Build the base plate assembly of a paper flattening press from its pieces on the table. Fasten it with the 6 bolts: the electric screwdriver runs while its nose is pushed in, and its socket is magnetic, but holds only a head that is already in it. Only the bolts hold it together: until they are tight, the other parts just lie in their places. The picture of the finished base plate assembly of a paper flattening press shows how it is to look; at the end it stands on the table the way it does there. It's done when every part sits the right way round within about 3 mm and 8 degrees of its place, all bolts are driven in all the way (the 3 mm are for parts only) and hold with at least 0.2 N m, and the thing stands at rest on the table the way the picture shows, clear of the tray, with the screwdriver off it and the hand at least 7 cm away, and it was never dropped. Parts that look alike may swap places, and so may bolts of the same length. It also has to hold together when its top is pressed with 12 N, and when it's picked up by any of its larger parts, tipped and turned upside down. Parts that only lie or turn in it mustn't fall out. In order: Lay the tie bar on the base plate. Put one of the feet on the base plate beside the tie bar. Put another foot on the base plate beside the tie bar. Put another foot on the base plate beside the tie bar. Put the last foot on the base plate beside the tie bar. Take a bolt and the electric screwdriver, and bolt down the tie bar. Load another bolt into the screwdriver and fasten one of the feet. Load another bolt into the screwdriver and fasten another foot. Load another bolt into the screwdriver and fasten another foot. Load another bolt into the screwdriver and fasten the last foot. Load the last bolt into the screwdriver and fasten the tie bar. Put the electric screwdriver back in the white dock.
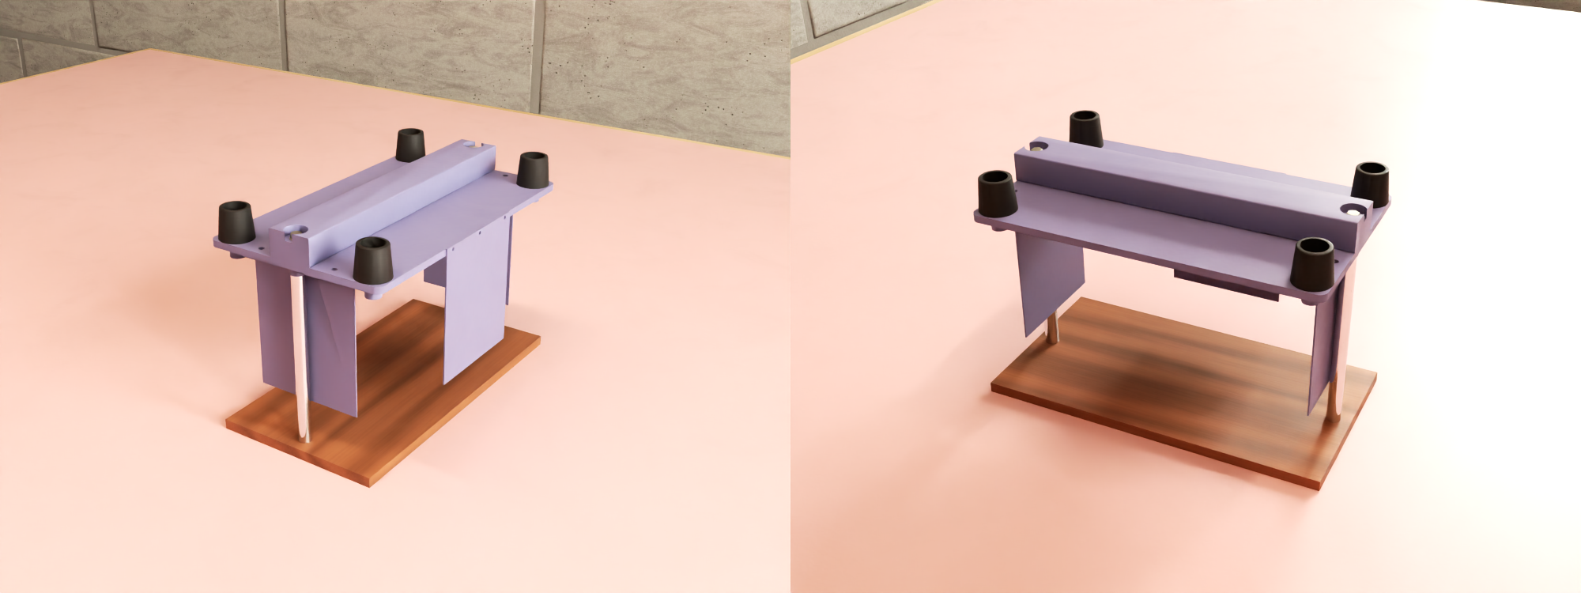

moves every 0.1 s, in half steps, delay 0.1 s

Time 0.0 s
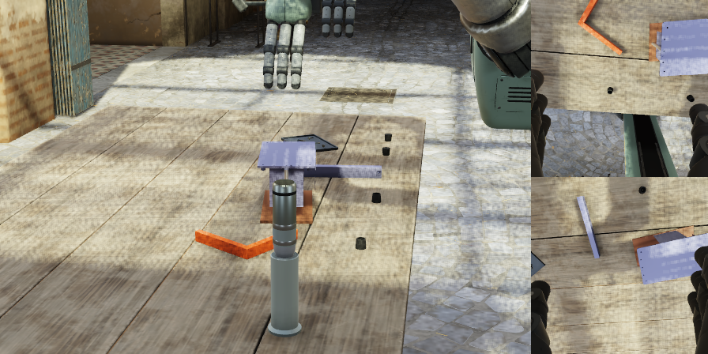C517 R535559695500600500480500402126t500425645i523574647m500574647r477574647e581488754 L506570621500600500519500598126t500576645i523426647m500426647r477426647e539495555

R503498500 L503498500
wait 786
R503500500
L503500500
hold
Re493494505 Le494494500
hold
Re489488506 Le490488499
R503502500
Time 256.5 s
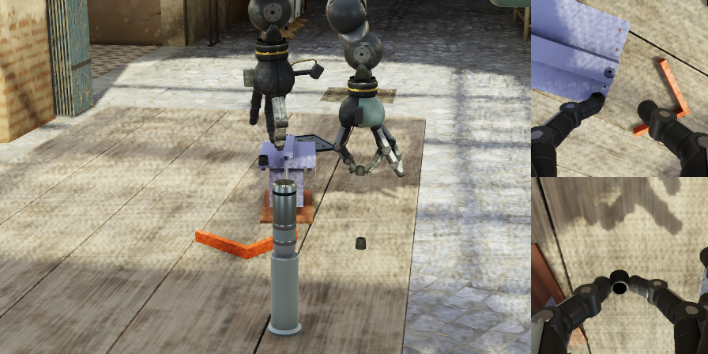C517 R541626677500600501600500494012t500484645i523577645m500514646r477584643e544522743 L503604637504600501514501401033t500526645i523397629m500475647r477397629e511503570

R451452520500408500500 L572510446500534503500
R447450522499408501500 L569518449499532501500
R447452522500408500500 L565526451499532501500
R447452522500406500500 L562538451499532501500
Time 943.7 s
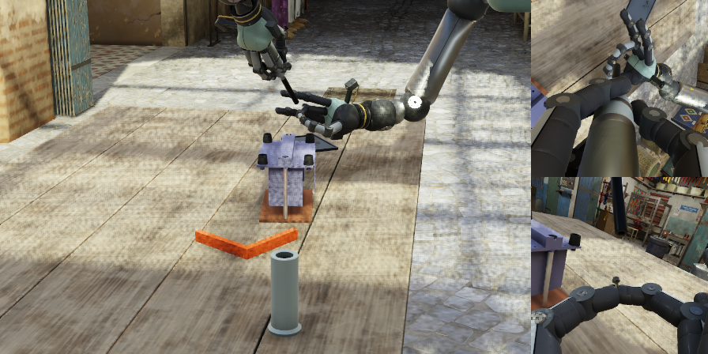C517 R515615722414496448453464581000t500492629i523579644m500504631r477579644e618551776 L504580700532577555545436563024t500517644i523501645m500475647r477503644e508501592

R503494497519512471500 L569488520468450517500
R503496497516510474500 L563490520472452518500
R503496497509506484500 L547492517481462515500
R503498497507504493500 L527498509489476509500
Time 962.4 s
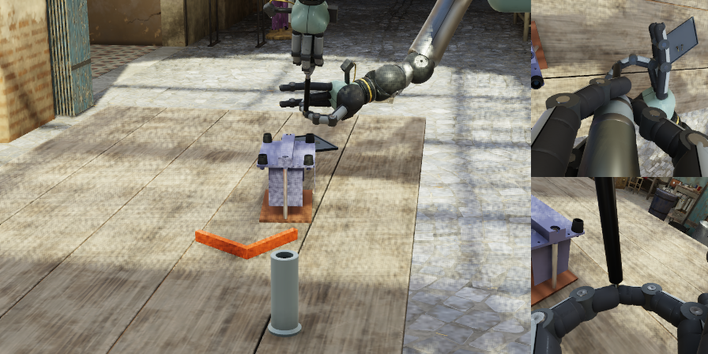C517 R517611720414522455449464578000t500492629i523584642m500504631r477585642e620539784 L519579706499591541520460589024t500517644i523501645m500475647r477503644e510495605

Rr500504497
R504496498r500503498
R501496501500498500500
hold
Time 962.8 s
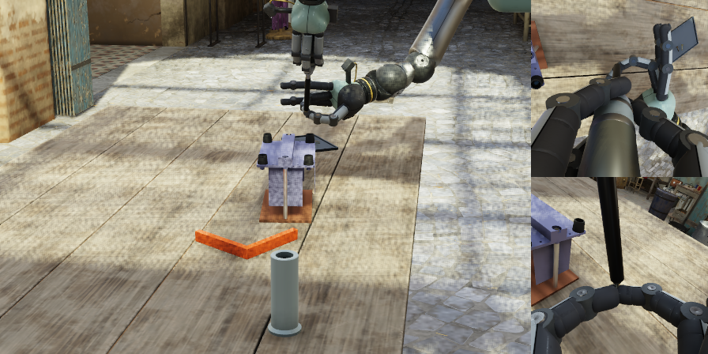C517 R517611720414522454449464578000t500492629i523589640m500504631r477589639e620538784 L519579706499591541520460589024t500517644i523501645m500475647r477503644e510495605

hold
R500498497500498497500
hold
R500496497500498500500r500499501
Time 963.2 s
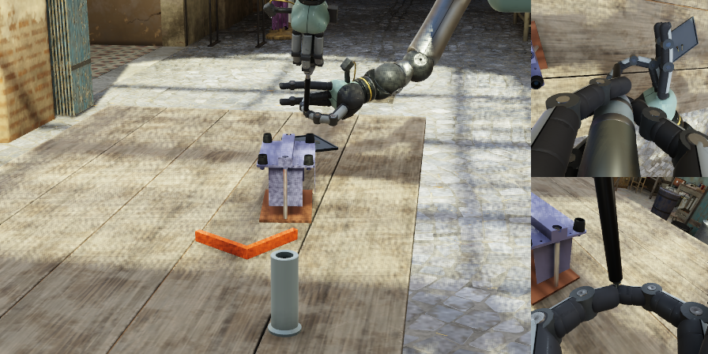C517 R517611720415523453448465578000t500492629i523589640m500504631r477589639e620537785 L519579706499591541520460589024t500517644i523501645m500475647r477503644e510495605

hold
R503496494
hold
R503498497 Lt500483492
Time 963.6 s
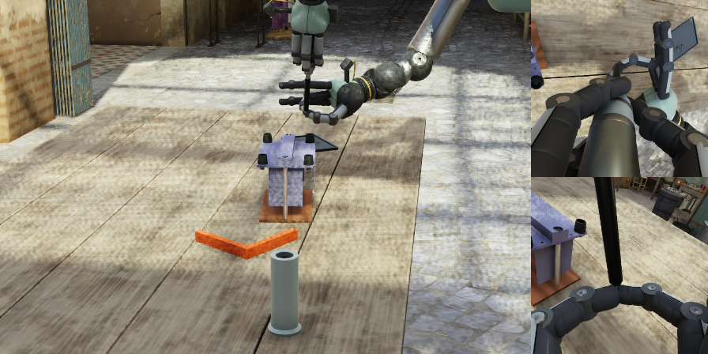C517 R517611719415523453447464577000t500492629i523589640m500504631r477589640e620537785 L519579706499591541520460590024t500517644i523501645m500475647r477503644e510495605

hold
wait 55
R501498499i500499500r500499500
R503500500i500497501r500498501
R503502500i500497502r500497502
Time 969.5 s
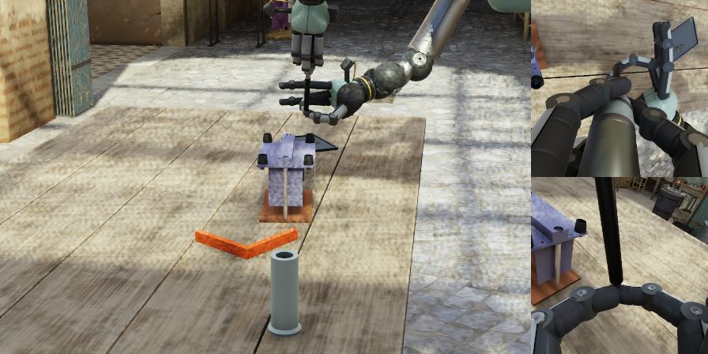C517 R517611720415523453447464577000t500492629i523587640m500504631r477587640e620537785 L519579706499591541520460589024t500517644i523501645m500475647r477503644e510495605

R500502500
R500504500r500499501
R500506503t500502498i500501500m500496497r500501499
R499510504i500502499
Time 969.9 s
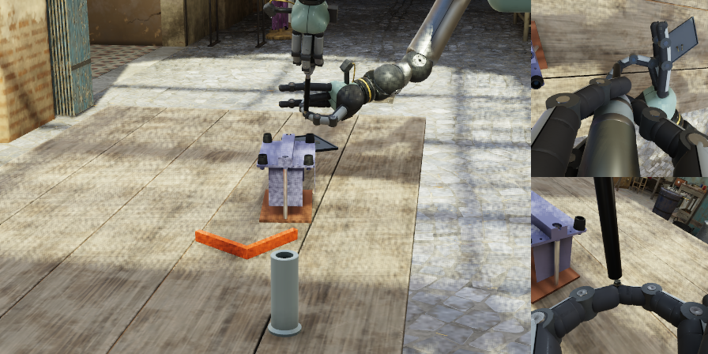C517 R517612720415523453447465577000t500492629i523586641m500504631r477586641e620538784 L519579706499591541520460589024t500517644i523501645m500475647r477503644e510495605

R495512506m500496498r500502498
R493510505t500502499i500502498r500503498
R494504503
Rr500502499
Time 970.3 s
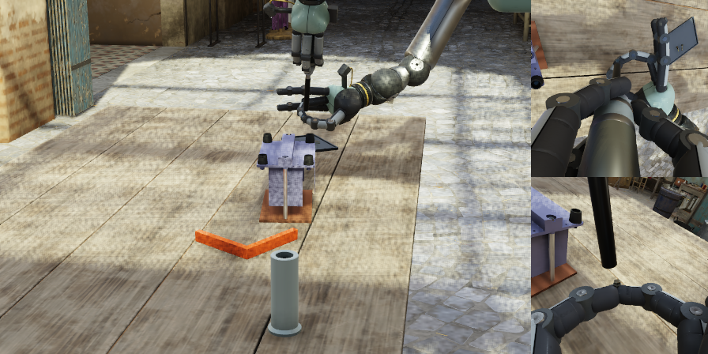C517 R516615722415523453447465577000t500492629i523588640m500504631r477588639e619540783 L519579706499591541520460589024t500517644i523501645m500475647r477503644e510495605

Ri500502499
Rr500501499
R501498499m500497498
hold
Rr500501500
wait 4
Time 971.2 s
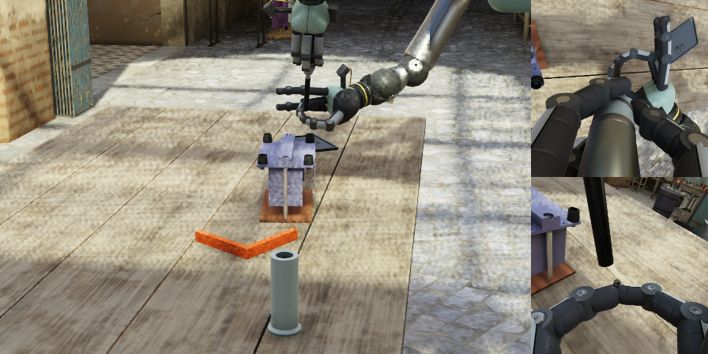C517 R515615722415523453447465577000t500492629i523591638m500504631r477590639e619540783 L519579706499591541520460589024t500517644i523501645m500475647r477503644e510495605

hold
hold
hold
Ri500501499
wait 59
Lt500483493
hold
hold
hold
hold
hold
hold
hold
hold
hold
Rt500503498m500495497
R505496494501502501500t500504498i500498501r500499500
R510492493501504501500r500499501
R511490491500504503500i500498501r500499501
R508488491500504503500
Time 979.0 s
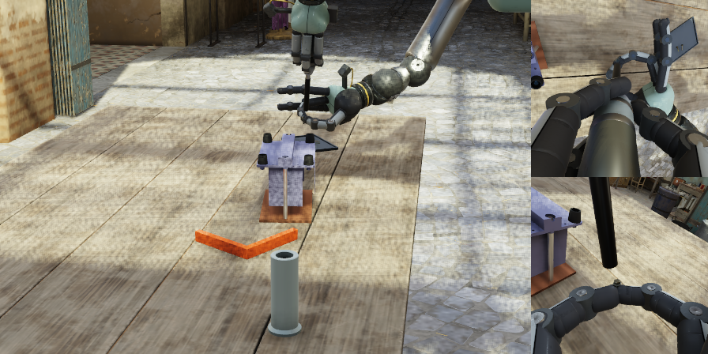C517 R516614721414523454449464578000t500492629i523589639m500504631r477590639e620540783 L519579706499591541520460589024t500517645i523501645m500475647r477503644e510495605

R507488490
R504488493r500501499
R503488494
Rr500501499
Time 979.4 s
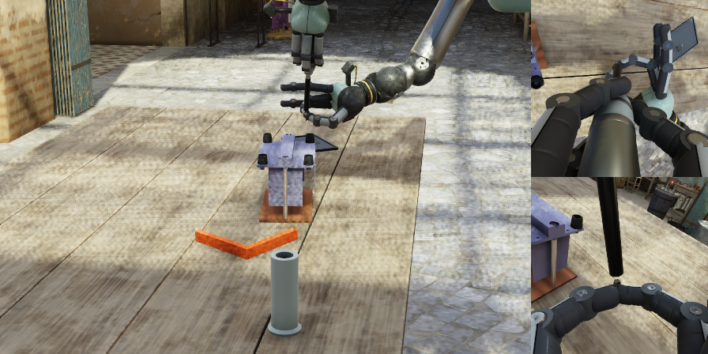C517 R517612720413522455450463579000t500492629i523589639m500504631r477589639e620539784 L519579706499591541520460589024t500517645i523501645m500475647r477503644e510495605

R503496497r500499500
hold
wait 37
R503496497
R501494496
